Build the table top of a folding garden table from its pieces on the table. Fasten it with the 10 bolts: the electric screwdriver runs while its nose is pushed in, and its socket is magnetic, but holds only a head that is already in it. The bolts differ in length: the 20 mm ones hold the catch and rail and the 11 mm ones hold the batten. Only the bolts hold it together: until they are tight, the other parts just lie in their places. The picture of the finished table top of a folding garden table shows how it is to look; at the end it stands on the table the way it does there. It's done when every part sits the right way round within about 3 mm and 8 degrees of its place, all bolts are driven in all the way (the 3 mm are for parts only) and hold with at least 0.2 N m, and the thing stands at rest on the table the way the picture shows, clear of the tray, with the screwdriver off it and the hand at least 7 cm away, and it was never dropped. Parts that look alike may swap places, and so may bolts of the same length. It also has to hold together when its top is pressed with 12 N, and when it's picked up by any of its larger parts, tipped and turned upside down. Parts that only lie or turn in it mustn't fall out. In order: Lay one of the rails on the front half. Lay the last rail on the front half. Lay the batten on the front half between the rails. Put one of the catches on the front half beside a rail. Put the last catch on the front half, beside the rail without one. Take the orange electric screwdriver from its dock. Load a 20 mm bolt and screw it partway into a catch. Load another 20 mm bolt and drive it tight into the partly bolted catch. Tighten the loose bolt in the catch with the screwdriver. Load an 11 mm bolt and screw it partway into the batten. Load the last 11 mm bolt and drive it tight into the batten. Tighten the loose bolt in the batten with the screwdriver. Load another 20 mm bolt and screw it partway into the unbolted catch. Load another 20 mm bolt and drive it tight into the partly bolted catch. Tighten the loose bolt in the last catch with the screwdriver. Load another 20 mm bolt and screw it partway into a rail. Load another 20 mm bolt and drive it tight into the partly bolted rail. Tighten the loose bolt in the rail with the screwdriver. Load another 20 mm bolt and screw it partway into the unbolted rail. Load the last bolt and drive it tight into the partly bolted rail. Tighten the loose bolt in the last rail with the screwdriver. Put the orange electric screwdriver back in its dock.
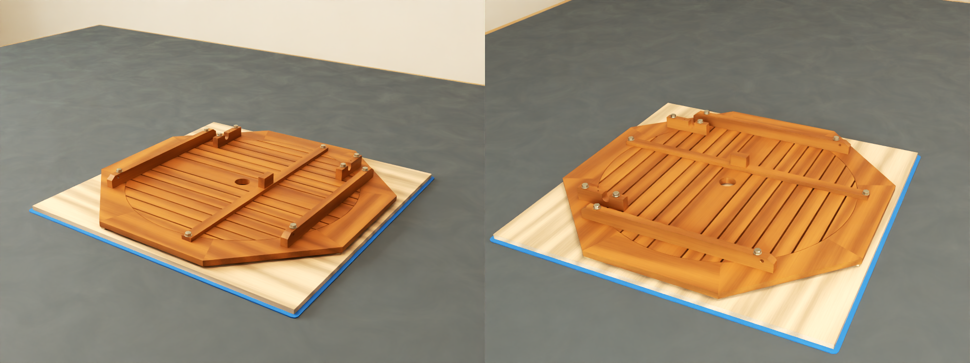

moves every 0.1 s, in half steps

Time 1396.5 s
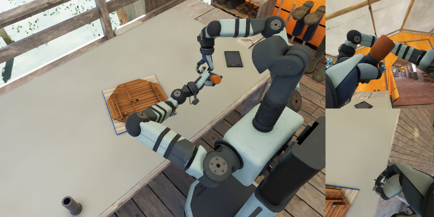C551 R532703466438574476578558479000t515533590i516544591m505536559r492534552e600637459 L553685436597524503483577439000t529446587i517469558m505470557r492472552e468671370

hold
R500498498
hold
L500500498
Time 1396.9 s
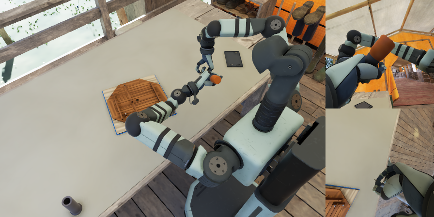C551 R532703466438574476578558479000t515533590i516544592m505536559r492534552e600637459 L553685436597524503483577439000t529446587i517469558m505470557r492472552e468671370

hold
hold
Lm499491491
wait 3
Li501492489
hold
Lm501491491r500491493
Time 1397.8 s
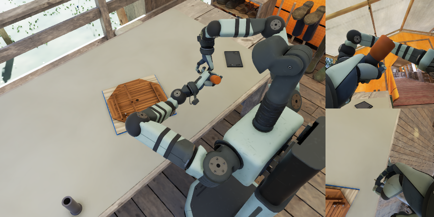C551 R532703466438574476578558479000t515533590i516544592m505536559r492534552e600637459 L553685436597524503483577439000t529446587i517469558m504470557r492472552e468671370

hold
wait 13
Lm500491490
Lr499491493
hold
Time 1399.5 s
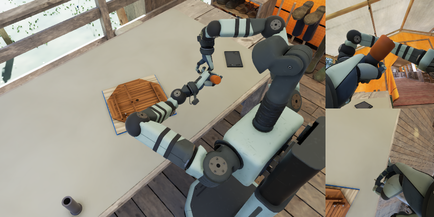C551 R532703466438574476578558479000t515533590i516544592m505536559r492534552e600637459 L553685436597524503483577439000t529446587i517469558m505470557r492472551e468671370

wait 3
Li501492490
hold
hold
Rt500501500
hold
hold
Lm499491491
hold
hold
Lm500491491r499490494
hold
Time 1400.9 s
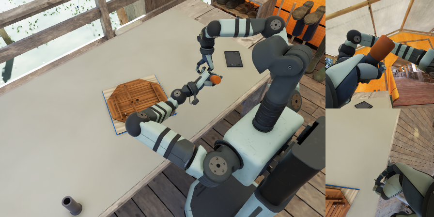C551 R532703466438574476578558479000t515533590i516544592m505536559r492534552e600637459 L553685436597524503483577439000t529446587i517469558m504470557r492472551e468671370

hold
hold
hold
Lm501491491
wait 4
Lr500491493
hold
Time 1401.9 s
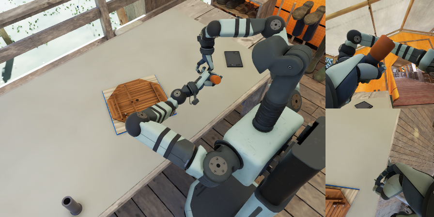C551 R532703466438574476578558479000t515533590i516544592m505536559r492534552e600637459 L553685436597524503483577439000t529446587i517469558m505469557r492471552e468671370

Ri500499500
Rt500499500i500501500 Lm500491490r499491493
hold
hold
Rt500498500i500501500
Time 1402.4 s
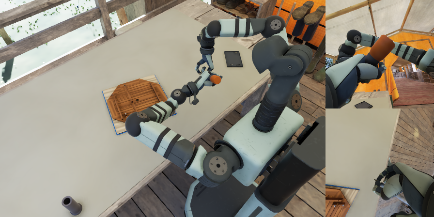C551 R532703466438574476578558479000t514532590i516545592m505537559r492534552e600637459 L553685436597524503483577439000t529446587i517469558m505470557r492472552e468671370

Rt500498500i500502500
Rt500494500i499506500
Ri499507500m500500502r500500502
Rt500497500r500500503 Li501493489
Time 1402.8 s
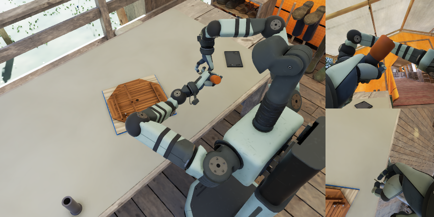C551 R532703466438574476578558479003t514527590i515550592m505537559r492534552e600637459 L553685436597524503483577439000t529446587i517469558m505470557r492472552e468671370

Rm500500502
Rm500500502
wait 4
Rr500500501
hold
hold
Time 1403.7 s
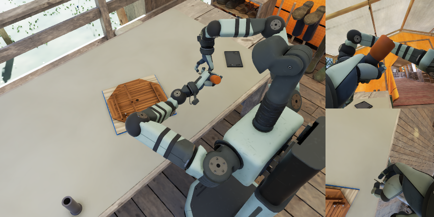C551 R532703466438574476578558479005t514527590i515553592m505536562r492534556e600637459 L553685436597524503483577439000t529446587i517469558m505470557r492472551e468671370

hold
hold
hold
Lm499491491
hold
hold
Lm500491491
hold
hold
Li502492490
hold
Lm501491491
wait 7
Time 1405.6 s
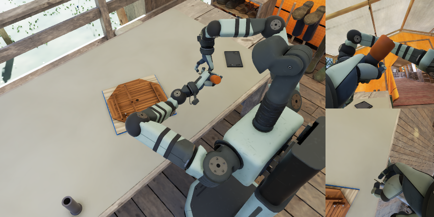C551 R532703466438574476578558479005t514527590i515553592m505536562r492534556e600637459 L553685436597524503483577439000t529446587i517469558m505470557r492472551e468671370

Li501492489
hold
hold
Lm499491491
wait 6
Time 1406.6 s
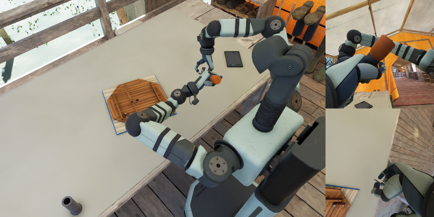C551 R532703466438574476578558479005t514527590i515553592m505536562r492534556e600637459 L553685436597524503483577439000t529446587i517469558m504470557r492472551e468671370

Lm501491491
hold
hold
hold
hold
Li501492489
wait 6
Lm499491491
hold
hold
hold
hold
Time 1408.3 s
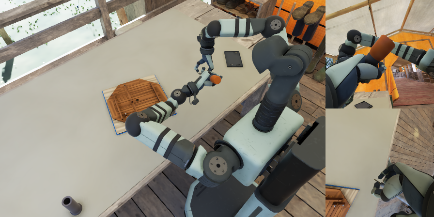C551 R532703466438574476578558479005t514527590i515553592m505536562r492534556e600637459 L553685436597524503483577439000t529446587i517469558m504470557r492472551e468671370

hold
Lm501491491
hold
Lr500490494
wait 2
